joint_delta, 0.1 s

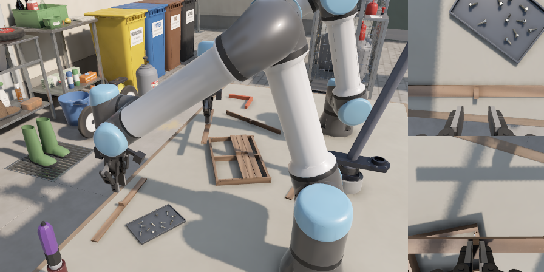R joints 19 17 107 124 90 3, 538 -118 873, 1 0 -100, 26 -97 0, 7. L joints -8 20 105 125 90 -3, 638 362 854, 0 0 -100, -9 100 0, 30. Camera 72 1046 1454, 34 -82 -47, -93 -38 -2

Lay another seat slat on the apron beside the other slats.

R546476524497498512493 L500500500500500500500
